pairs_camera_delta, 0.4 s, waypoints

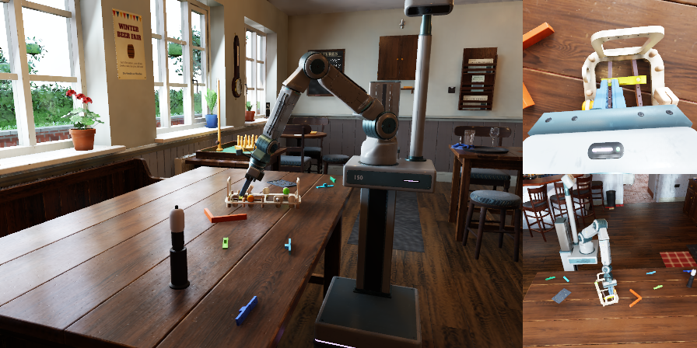R -76 76 1627, -44 87 20, 5 -19 98, 6. Base. Camera 444, 0 -98 -19

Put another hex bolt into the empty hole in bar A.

position x=+1 y=+4 z=+1 grip=-1 | base forward=+0 left=+0 turn_left=+0.0
